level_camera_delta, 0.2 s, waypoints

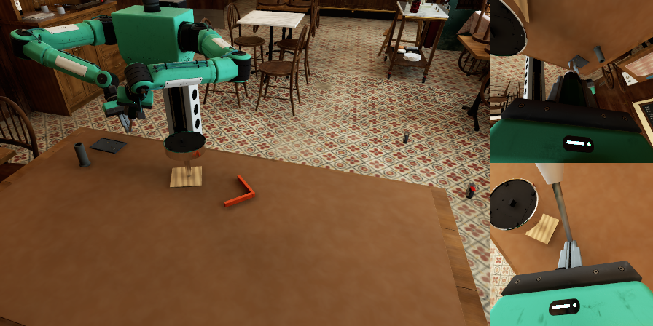R -464 645 1120, 39 77 -50, -79 0 -61, 2. L -401 530 1043, -38 79 48, -92 -28 -27, 33. Base. Camera 864, 0 59 81, 100 0 0

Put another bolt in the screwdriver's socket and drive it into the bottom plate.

R500500500500500500498 L500499500500500500468 B500500500
